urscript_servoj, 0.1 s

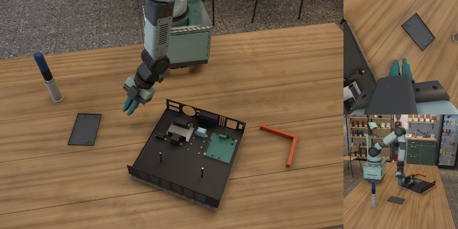R joints 6 46 -10 135 55 -25 -26, 332 -228 92, 11 -50 -86, -68 -67 30, 11. Camera 1050 -164 892, -64 8 -76, 15 99 -2
servoj([0.1089, 0.8090, -0.1796, 2.3636, 0.9546, -0.4448, -0.4476])
rq_move(225)

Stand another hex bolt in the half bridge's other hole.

servoj([0.2298, 0.8420, -0.1371, 2.3591, 0.9406, -0.5465, -0.2270])
